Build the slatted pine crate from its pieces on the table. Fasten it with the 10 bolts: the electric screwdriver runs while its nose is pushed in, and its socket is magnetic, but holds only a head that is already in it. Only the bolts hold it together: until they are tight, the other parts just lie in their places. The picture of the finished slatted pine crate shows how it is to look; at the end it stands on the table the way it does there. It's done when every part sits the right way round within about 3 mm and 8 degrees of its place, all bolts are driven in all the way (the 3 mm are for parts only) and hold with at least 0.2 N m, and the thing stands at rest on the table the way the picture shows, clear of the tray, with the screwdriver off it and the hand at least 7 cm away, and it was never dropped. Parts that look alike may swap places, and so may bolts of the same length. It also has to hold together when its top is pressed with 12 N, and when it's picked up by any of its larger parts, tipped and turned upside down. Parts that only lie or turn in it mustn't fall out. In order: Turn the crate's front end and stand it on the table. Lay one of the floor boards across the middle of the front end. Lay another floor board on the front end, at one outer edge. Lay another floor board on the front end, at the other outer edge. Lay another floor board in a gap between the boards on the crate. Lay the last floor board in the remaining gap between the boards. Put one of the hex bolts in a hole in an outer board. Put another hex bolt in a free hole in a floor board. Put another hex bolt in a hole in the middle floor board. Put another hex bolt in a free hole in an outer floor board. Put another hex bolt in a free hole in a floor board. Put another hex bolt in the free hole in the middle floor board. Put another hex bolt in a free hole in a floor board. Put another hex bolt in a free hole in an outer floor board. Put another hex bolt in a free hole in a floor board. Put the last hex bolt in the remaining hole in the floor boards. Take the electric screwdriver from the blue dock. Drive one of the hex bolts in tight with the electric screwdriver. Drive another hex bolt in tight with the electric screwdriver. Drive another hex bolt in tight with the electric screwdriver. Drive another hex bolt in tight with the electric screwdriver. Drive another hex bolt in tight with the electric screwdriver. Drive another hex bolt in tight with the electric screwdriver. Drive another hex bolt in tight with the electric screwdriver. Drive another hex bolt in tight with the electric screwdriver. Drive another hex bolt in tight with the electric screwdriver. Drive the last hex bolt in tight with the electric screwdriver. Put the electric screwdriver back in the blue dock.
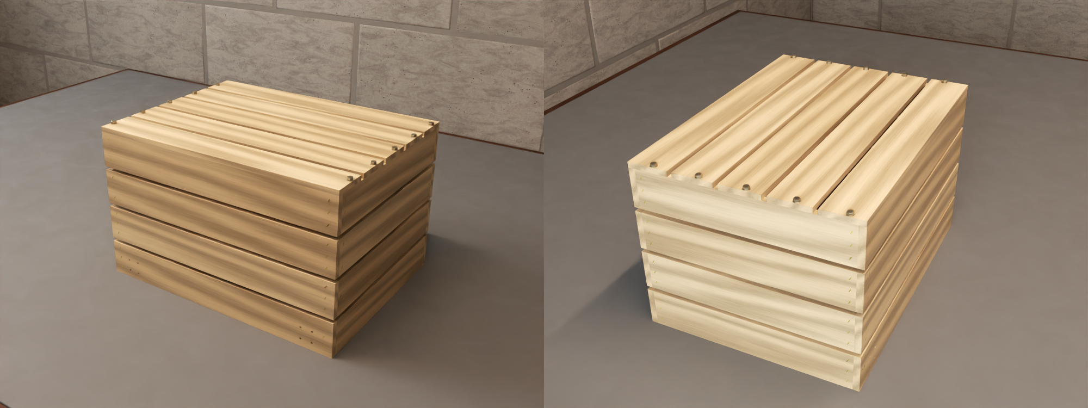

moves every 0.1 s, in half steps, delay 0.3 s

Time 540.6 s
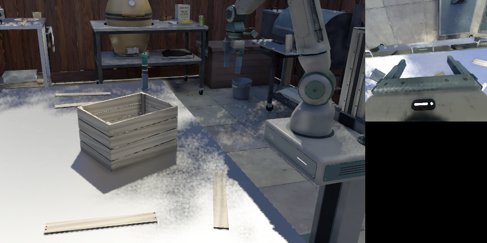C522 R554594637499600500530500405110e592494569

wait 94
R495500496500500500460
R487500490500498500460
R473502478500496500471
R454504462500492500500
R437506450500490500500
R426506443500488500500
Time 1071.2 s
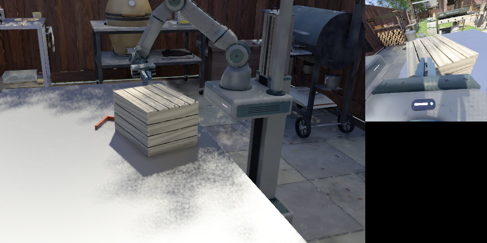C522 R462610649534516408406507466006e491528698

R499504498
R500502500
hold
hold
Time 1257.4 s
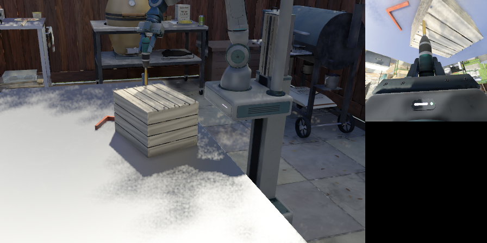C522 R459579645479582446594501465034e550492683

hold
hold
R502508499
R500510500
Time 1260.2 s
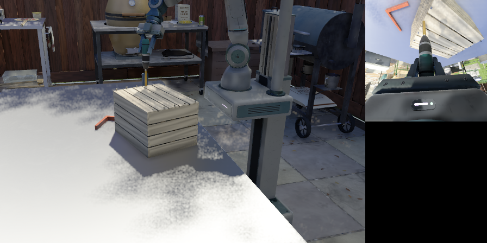C522 R459580646479581446594501465034e549492684

hold
hold
hold
hold
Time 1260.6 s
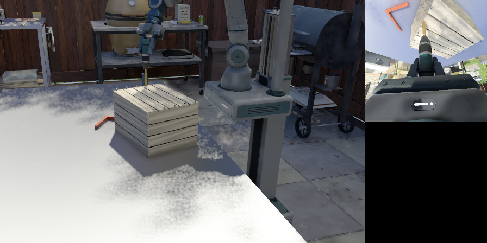C522 R459580646479582446594501465034e549492684

hold
hold
hold
hold
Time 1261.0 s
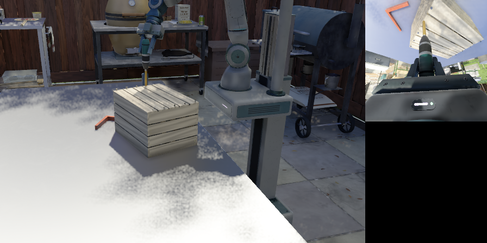C522 R459580645479582446594502466034e549492684

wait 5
R502506499
R500502500
R500500500
R500498500
R501496502
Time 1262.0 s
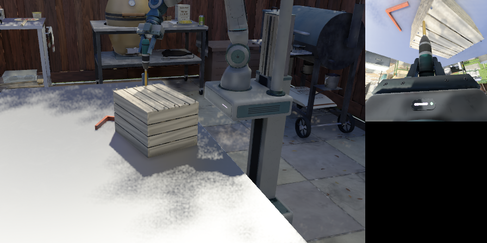C522 R459580646479582446594501465034e549492684

R501496502
R501494502
R503492500
R503492500
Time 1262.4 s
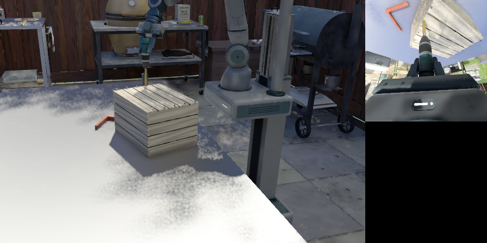C522 R459579645479582446594501465034e549492684

R501492502
R500494500
R500494500
R501492502
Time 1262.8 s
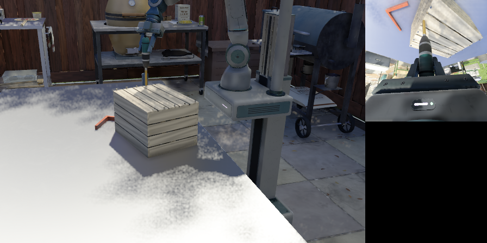C522 R459578645479582446594501465034e550492683

R501492502
R500492500
R500490500
R500486500
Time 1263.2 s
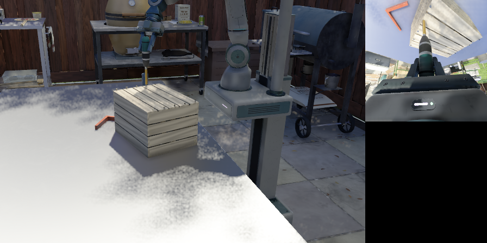C522 R459577645480582446594500465034e550492683

R500486503
R501488502
R500490500
hold
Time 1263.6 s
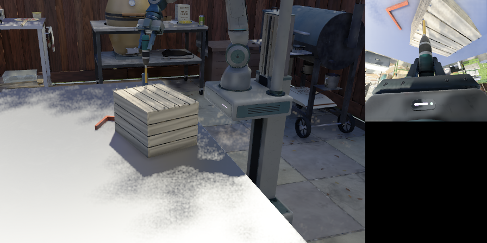C522 R459575645479582446594501465034e551492683

hold
hold
R501498502
hold
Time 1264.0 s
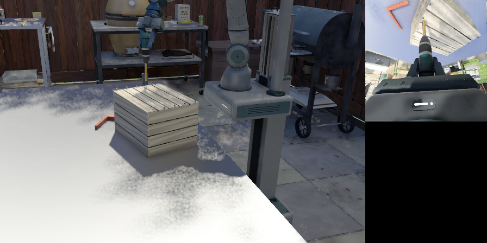C522 R459574646480582446594500465034e552492683

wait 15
R499498498
R491498494
R479500486
R466500475
R461500472
R466502478
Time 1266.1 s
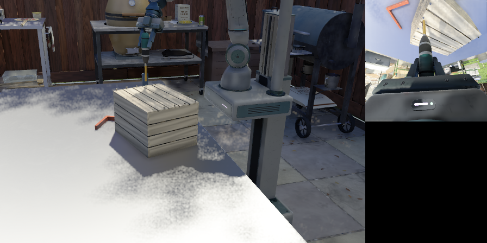C522 R458574645479582446594501465034e551492683

R476504485
R487506493
R495506496
R500504500
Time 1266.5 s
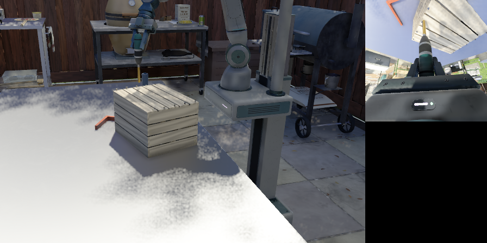C522 R451574640480582446594500465034e543493683

hold
hold
hold
hold
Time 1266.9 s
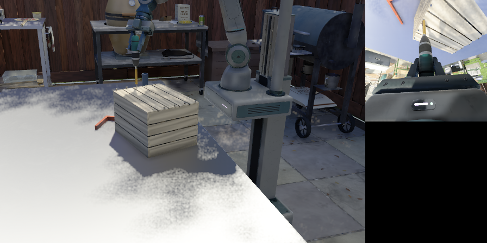C522 R449576639480582446594500465034e541494683

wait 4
R500504500
R500508500
R500510500
R501510502
R501512502
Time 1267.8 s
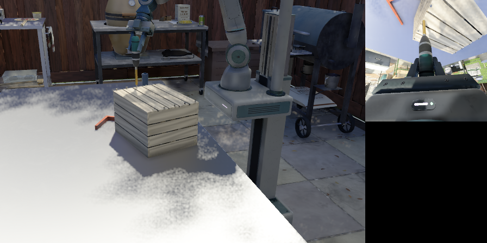C522 R449577639480582446594500465034e541494683

R500512503
R498512501
hold
hold
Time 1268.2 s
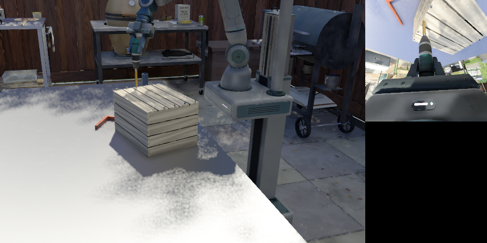C522 R449579639479581446594501465034e540494683

R500508500
hold
R500510500
hold
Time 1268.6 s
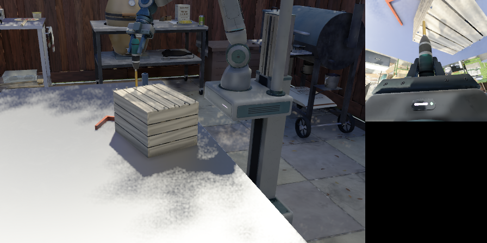C522 R449579639479581446594500465034e539494683

hold
hold
R500510500
hold
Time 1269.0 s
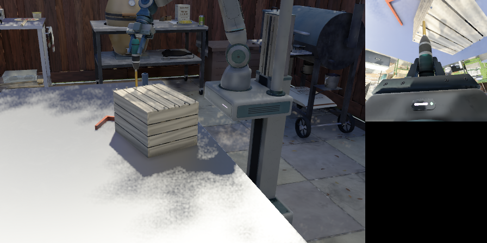C522 R449579639479581446594500465034e539494683

hold
R498510501
hold
hold
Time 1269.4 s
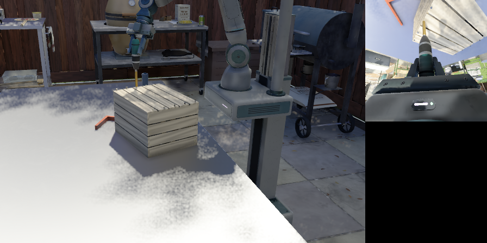C522 R449579639479581446594501465034e539494683

R500510500
hold
R500510500
hold
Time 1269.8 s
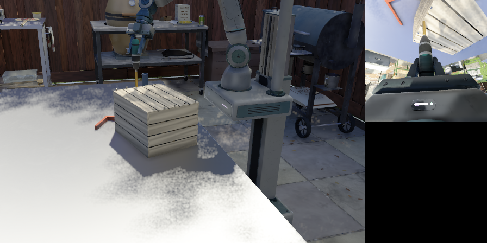C522 R449580639479581445594500465034e539494683

hold
R500510500
hold
hold
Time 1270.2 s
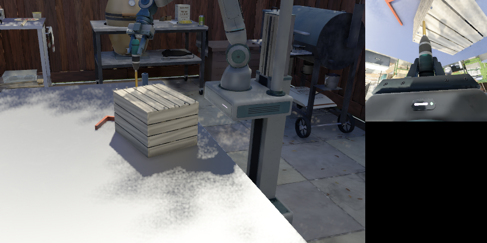C522 R449580639479581446594500465034e539494683

R498510501
hold
hold
R500510500
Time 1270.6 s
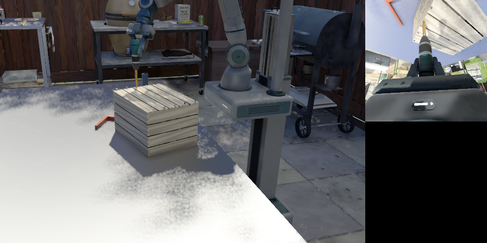C522 R449580639479581446594501465034e539494683

hold
R500510500
hold
hold
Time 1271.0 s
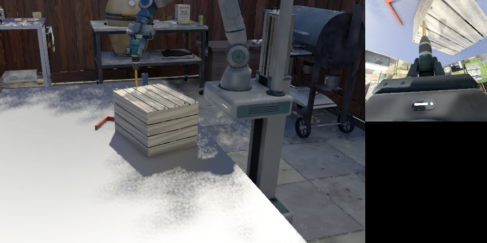C522 R449580639479581446594500465034e539494683

R500512500
hold
R500510500
hold
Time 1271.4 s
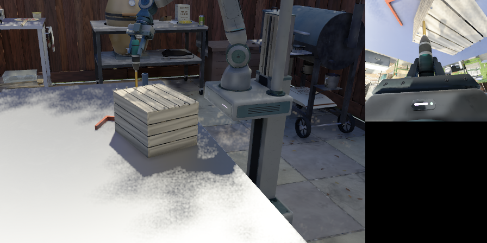C522 R449580639479581446594500465034e539494683

hold
R498510501
hold
hold
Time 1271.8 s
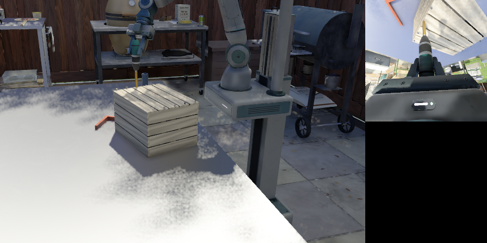C522 R449580639479581446594501465034e539494683

hold
R500512500
hold
hold
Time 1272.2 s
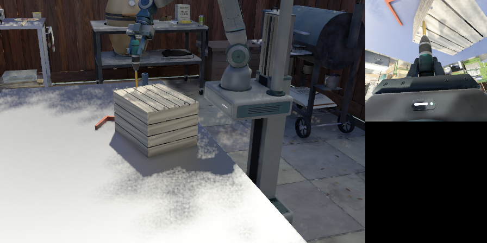C522 R449580639480581445594500465034e539494683

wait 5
R498510501
R498506501
R500502503
R500498503
R500498503
R500498503
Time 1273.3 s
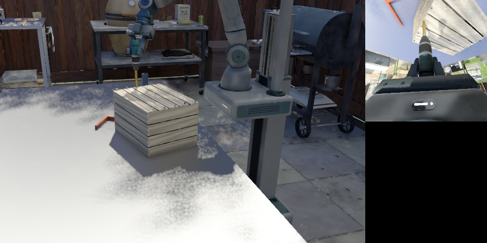C522 R449580639480581446594500465034e539494683

R500498503
R500496503
R500494503
R500492503
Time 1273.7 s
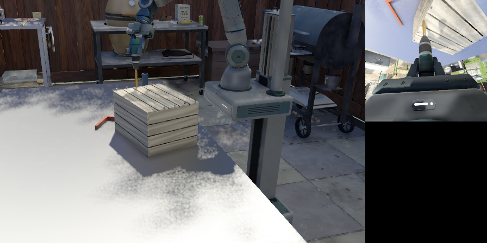C522 R449579639480581445594500465034e539494683

R501490504
R501490504
R502494499
R500494497
